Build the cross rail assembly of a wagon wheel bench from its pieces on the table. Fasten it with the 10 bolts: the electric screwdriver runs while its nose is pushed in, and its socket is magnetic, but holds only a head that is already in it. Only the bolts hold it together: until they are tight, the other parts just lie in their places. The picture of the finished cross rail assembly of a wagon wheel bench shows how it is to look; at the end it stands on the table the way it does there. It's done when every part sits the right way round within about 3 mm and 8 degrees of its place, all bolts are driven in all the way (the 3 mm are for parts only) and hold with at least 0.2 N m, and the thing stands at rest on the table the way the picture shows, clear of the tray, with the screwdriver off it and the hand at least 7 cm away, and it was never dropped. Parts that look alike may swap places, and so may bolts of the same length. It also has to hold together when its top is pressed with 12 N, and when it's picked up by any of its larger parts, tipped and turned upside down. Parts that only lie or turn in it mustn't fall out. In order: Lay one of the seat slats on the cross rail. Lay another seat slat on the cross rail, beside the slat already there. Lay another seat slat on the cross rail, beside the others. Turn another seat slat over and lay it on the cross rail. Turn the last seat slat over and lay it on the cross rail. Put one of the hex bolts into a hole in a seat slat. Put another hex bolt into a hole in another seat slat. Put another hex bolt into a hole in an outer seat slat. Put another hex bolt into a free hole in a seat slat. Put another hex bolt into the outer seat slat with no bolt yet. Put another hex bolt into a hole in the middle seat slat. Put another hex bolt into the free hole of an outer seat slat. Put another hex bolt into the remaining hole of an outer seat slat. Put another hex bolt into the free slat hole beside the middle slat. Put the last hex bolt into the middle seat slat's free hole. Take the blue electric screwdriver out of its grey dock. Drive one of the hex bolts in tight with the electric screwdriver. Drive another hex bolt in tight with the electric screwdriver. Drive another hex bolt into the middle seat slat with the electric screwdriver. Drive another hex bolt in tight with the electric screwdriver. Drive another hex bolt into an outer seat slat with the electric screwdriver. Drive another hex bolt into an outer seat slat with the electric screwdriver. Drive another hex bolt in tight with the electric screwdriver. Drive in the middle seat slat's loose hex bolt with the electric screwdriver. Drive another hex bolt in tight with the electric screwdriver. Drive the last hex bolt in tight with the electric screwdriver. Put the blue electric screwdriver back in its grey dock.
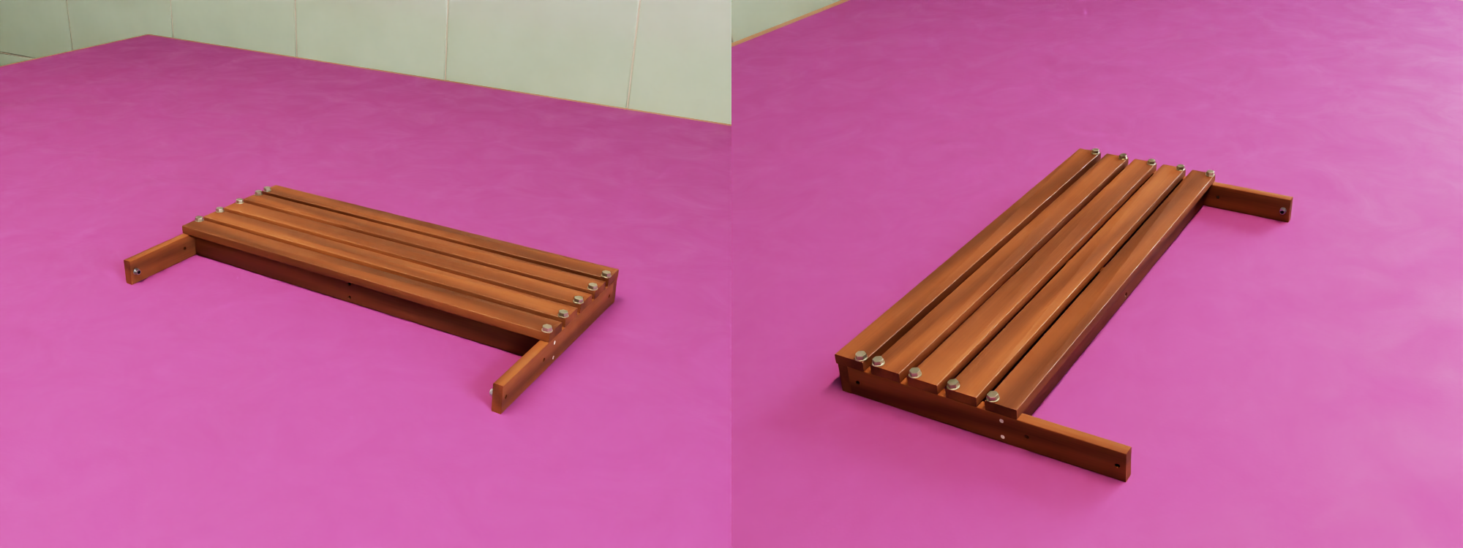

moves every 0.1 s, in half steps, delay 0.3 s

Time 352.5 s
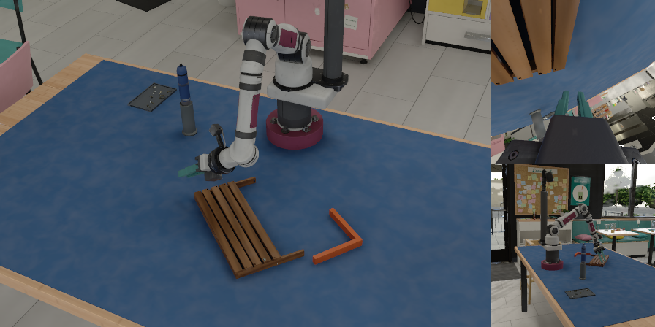C538 R438766592443563552418450470015

R446504588476562506500
R446504588474562506500
R446504590474560508500
R448504590476560510500
R452504590476562510500
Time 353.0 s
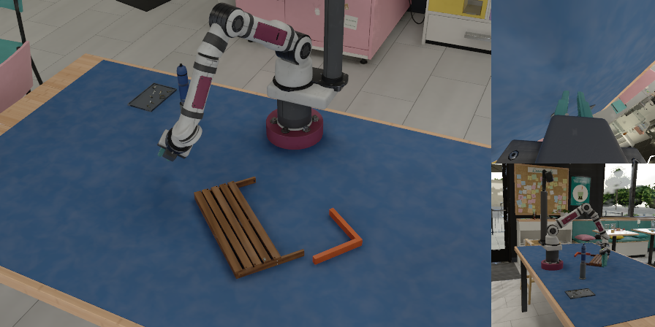C538 R424768615473576559420448530015

R456504590476562512500
R460504592478562514500
R462504594478562514500
R466506598478562516500
R472506600480562518500
